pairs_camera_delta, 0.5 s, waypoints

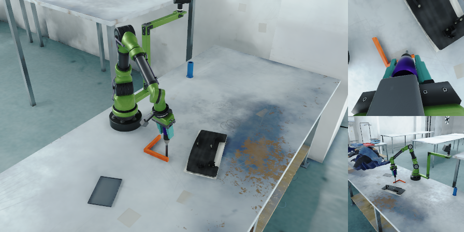R -33 72 1417, 15 69 71, 74 40 -54, 42. Camera 1005, 3 -82 -56

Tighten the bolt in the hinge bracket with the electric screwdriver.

position x=+0 y=-26 z=-18 grip=-10
